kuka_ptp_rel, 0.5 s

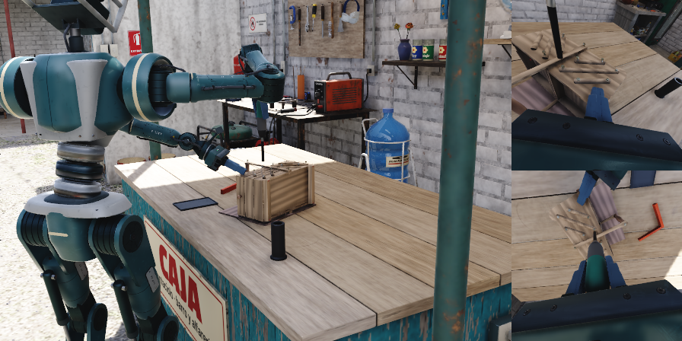R joints 84 58 -69 93 -102 102 -113, 509 -358 347, 13 -10 -99, 58 82 -1, 32. L joints 66 -12 -102 62 -94 12 -16, 422 -312 169, 12 -87 -47, -99 -13 -1, 0. Torso joints 467. Base. Camera -1197 -972 599, 91 34 -24, 35 -94 -3

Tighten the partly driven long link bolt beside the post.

R: GRIP(0.0)
